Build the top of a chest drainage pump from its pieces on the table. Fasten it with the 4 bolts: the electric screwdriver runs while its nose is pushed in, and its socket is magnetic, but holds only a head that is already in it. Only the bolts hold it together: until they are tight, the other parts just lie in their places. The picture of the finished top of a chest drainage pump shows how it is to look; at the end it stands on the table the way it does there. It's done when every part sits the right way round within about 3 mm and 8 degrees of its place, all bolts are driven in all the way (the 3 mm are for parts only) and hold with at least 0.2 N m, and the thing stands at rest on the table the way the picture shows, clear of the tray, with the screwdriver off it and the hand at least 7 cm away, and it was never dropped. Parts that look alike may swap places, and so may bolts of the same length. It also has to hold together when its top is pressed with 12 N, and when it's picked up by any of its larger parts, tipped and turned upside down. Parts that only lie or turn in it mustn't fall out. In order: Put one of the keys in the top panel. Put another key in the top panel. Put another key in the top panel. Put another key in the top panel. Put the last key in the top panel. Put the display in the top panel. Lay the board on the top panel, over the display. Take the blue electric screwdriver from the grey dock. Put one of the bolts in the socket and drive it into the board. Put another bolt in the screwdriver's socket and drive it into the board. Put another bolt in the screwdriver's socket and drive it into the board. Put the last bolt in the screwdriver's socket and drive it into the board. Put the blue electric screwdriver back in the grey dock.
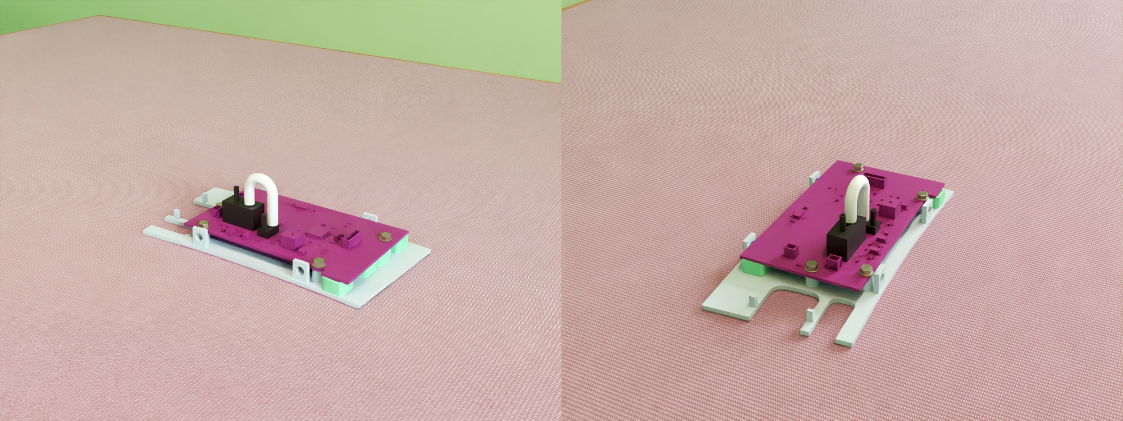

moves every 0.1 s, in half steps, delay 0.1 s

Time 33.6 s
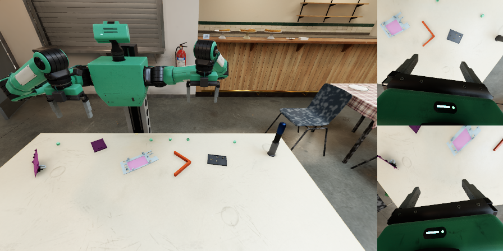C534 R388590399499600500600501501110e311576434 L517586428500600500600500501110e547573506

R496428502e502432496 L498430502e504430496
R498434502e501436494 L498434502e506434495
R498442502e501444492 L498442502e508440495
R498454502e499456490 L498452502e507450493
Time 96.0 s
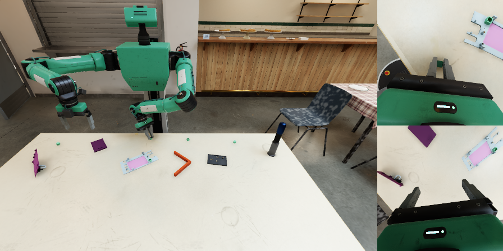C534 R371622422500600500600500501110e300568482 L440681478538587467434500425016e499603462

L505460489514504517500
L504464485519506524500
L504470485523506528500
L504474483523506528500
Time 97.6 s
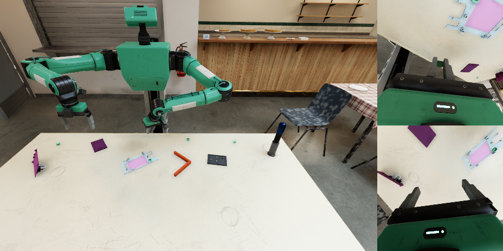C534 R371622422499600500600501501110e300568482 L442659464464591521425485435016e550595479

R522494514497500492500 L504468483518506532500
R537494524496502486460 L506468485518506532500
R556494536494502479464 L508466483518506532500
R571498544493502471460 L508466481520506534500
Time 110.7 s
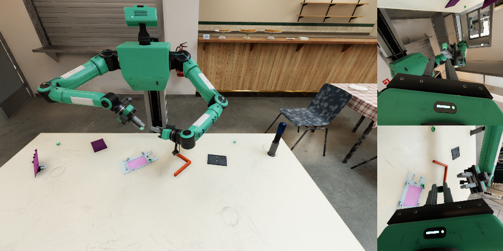C534 R438639446572568487565427478016e309599479 L457633439418513556445455430028e547622489

R468540481531514511500 L525522529479498472500
R466542480531516511500 L528528533477498470500
R466544482531516511500 L528532533477498470500
R466544482530516513500 L530532533477496470500
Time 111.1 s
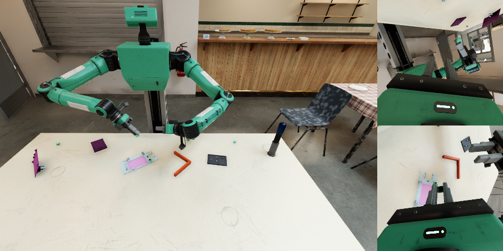C534 R431648442566575497566440455016e309599479 L463638445422537550438456435028e557616494

R466544482530516513500 L530532531477496470500
R466542482530516513500 L529532529477496470500
R466544480530516515500 L529532527477498470500e533468522
R466544480528518515500 L531530529475498471500
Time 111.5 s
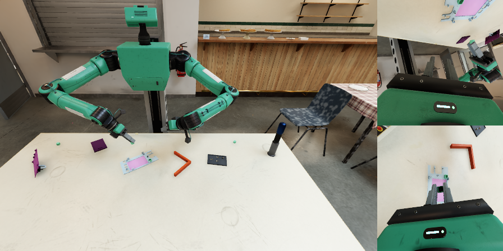C534 R425656438560580506565456438016e310601479 L468644450429558541431459440028e565611500

R464544480528518515500 L531528529474496469500
R462542480528518517500 L532530531476496468500
R464540480528518517500 L534532530477496470500
R468540479524516517500 L534532530477496470500
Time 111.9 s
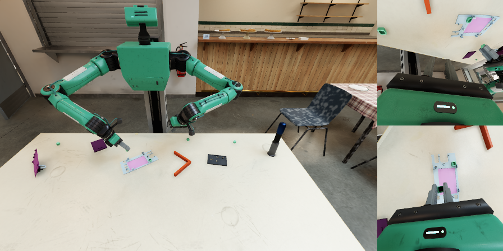C534 R417667433551584517559480422016e313602477 L475651456446580526423466446028e572605506

R470542483522514516500 L530530531477498470500
R475542489517512512500 L527526529477498470500
R483542494511510509500 L529524527477496470500
R489536495507506505500 L531524527475496471500
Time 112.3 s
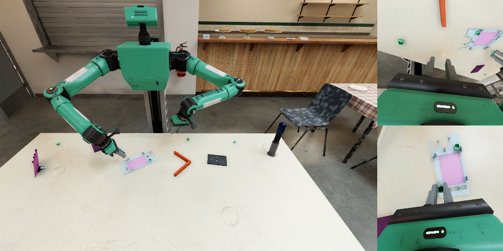C534 R411676429545586525552498414016e317604475 L482658462463592510418473449028e576602511

R496526498 L533528526475496471500
R498514502 L535528526475496471500
L537526528477496470500
R498500502 L536522530477496470500
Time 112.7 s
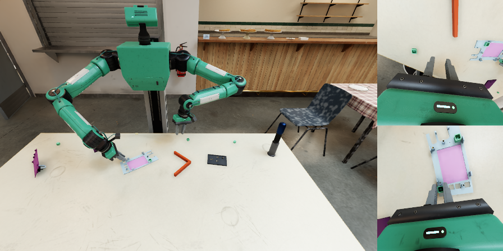C534 R410681429544586527551501414016e319607475 L489664467483598492415481451028e579600516

L533522528475496471500
L531522527475496471500
L533522526475496471500
L531522527475496471500
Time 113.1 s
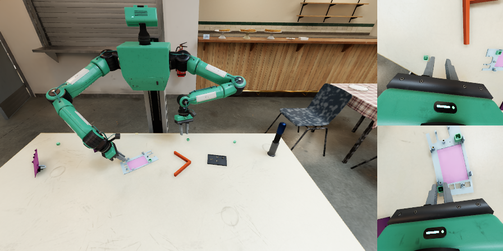C534 R410681429544586526550501414016e319607475 L497669473504596474413491451028e580602519

L531524525477496472500
L525524521479498476500
L518524518484498482500
L512522513488498487500
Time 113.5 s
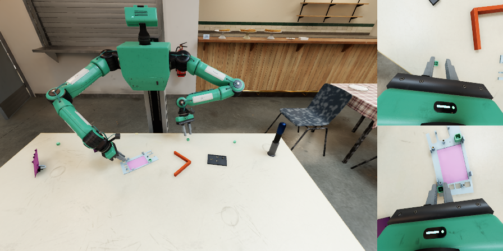C534 R410681429544586526550501414016e319607475 L502673477520590461413498450028e579607521

L507518505493498493500
L504512502
L502506502
R500498502
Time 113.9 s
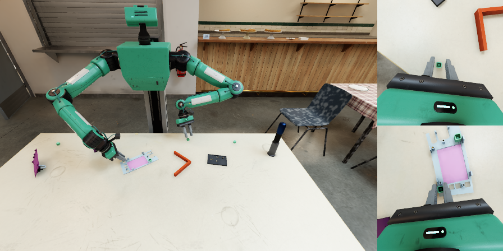C534 R410681429544586526550501414016e319607475 L504678478526586456414500449028e578610522

hold
L498498502
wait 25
R498500502500500498500
R498502502497500494500
R498504502497500488500
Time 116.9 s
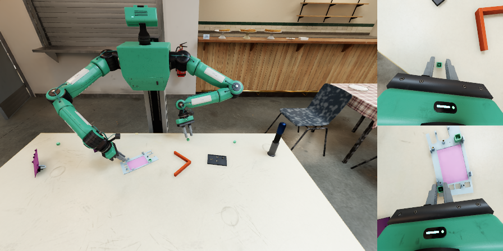C534 R411681429545586526551500414016e319607475 L504678478526586456414500449028e578610522

R498506502496500482500
R498508504496500480500
R500506502494500481500
R500506502494498483500e491514513
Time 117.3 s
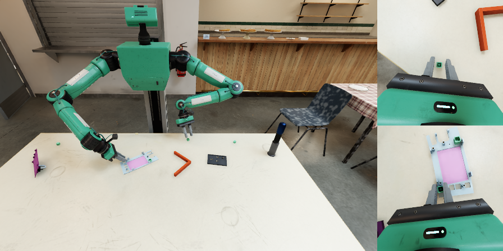C534 R410682429553581524550493414016e316611478 L504678478526586456414500449028e578610522

R500504500
R498504500500500496500
R498500502
R496500504
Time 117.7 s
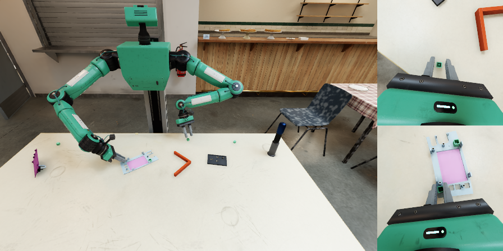C534 R410684429560577523550487414016e315613480 L504678478526586456414500449028e578610522

R494500505500500504500
R496500502501500510500
R498502500504500518500
R502502500507500523500
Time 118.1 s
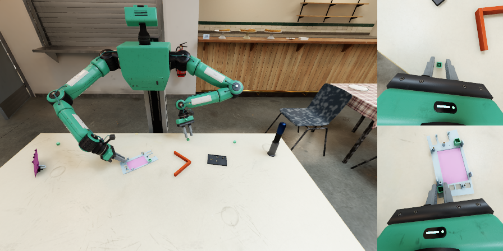C534 R410684429557579523550488414016e315612480 L504678478526586456414500449028e578610522

R502502500507500523500
R502502500504500516500
R504502502501500508500
hold
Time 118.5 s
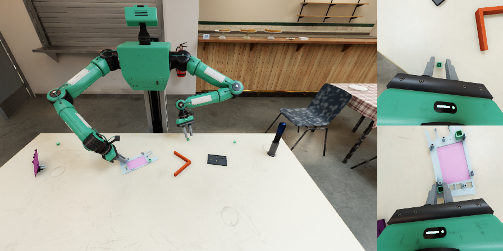C534 R410685429545585527551500414016e320609475 L504678478526586456414500449028e578610522

hold
R502500502
hold
hold
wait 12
